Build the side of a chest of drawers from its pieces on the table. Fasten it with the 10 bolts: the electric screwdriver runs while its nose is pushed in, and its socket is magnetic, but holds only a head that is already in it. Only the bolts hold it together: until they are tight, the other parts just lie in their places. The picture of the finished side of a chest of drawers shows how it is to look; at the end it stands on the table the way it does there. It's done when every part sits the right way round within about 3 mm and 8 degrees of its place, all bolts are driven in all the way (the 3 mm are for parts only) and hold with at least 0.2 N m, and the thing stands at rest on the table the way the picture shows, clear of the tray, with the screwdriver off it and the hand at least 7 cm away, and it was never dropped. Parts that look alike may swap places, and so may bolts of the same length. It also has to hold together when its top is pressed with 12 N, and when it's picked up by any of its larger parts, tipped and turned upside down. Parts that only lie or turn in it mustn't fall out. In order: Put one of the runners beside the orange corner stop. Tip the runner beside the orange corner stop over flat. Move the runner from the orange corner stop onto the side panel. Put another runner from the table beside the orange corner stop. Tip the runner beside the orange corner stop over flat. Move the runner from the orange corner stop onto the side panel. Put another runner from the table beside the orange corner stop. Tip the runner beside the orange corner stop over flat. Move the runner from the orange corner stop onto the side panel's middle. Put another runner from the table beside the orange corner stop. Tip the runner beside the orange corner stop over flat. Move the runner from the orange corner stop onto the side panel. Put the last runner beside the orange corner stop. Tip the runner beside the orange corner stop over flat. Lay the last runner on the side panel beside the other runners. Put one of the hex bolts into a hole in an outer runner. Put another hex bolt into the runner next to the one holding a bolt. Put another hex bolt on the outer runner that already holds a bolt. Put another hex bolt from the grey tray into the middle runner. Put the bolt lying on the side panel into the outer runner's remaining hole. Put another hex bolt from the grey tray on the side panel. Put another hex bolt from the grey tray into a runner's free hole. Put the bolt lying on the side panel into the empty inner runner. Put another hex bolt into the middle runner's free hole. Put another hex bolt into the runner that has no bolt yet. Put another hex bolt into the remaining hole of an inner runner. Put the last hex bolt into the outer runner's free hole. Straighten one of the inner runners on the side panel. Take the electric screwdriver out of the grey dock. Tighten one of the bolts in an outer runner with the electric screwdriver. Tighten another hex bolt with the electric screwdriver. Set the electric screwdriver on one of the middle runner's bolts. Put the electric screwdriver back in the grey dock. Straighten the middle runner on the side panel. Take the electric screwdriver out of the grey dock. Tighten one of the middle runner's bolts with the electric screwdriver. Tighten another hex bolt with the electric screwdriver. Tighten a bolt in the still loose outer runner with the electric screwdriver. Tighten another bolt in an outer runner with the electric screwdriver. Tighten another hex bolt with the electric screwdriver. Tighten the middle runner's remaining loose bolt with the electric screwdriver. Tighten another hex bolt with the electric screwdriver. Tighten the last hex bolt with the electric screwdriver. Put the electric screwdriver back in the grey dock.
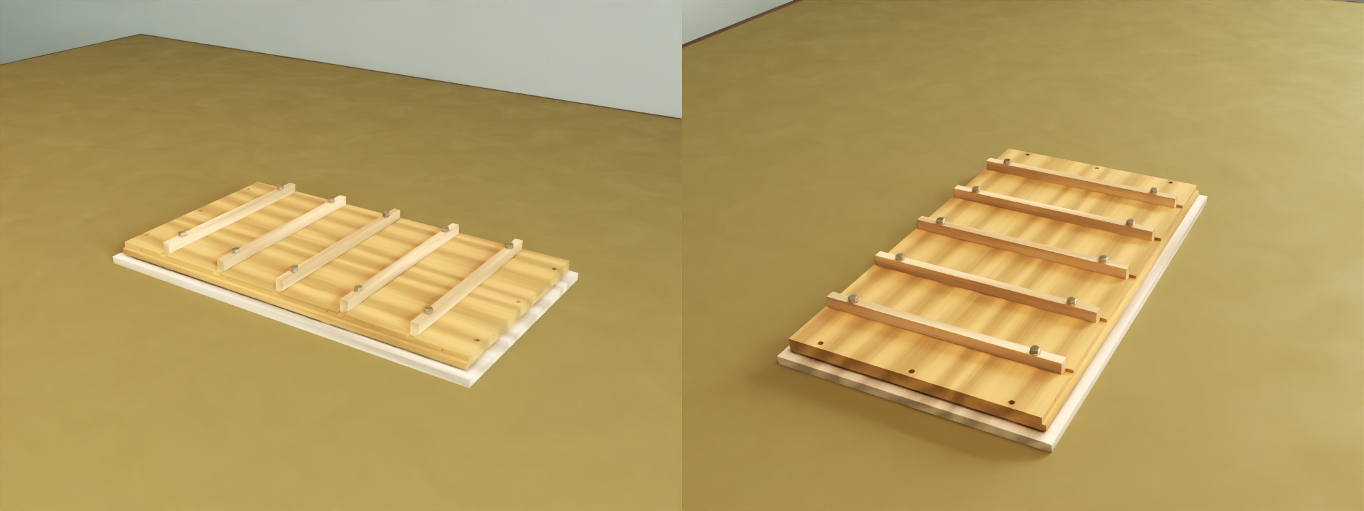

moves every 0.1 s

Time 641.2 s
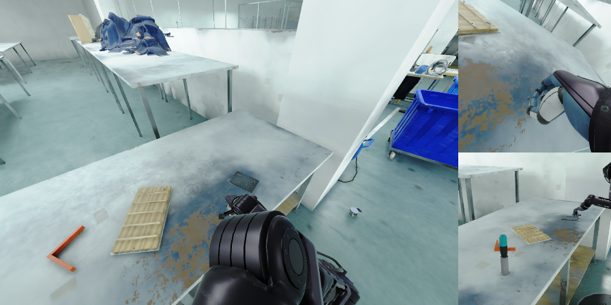C540 R499658341485599496477500597000t515533590i516544592m506536559r492534553l483533548e558619270 E430539

R475519476500510500500e486510489
R481518481500508500500e489508492
R487518487499505500500e494504497
R493518492499503500500e500500503
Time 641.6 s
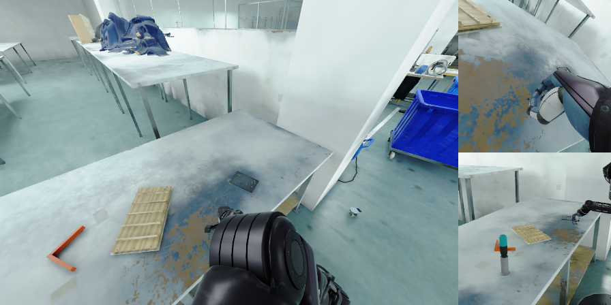C540 R491667333484599498489501599000t515533590i516544592m506536559r492534553l483533548e553622266 E430539

R497518496e504497507
R500517498e507496510
R500514499e506496510
R499511499e504497508
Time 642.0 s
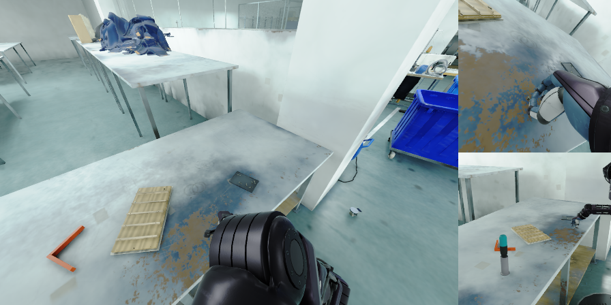C540 R491673332484599498490501599000t515533590i516544592m506536559r492534553l483533548e555621269 E430539

R498507499e502498506
hold
hold
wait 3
R499501500t499501500
